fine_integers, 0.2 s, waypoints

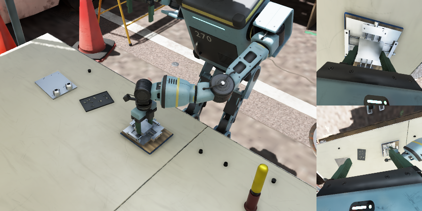R 385 -198 447, 0 0 -100, 0 100 0, 110. L 571 -10 45, 0 0 -100, -100 0 0, 62. Base. Camera 1340 746 1136, -56 -49 -67, -66 75 0
38468,-19783,44745,-13,31416,11,11000,57098,-1028,4519,22143,-22212,-10,6249,0,0,0

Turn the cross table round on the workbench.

38405,-19786,44765,-12,31410,14,11000,57062,-983,4187,22186,-22174,3,5250,-1,-1,0
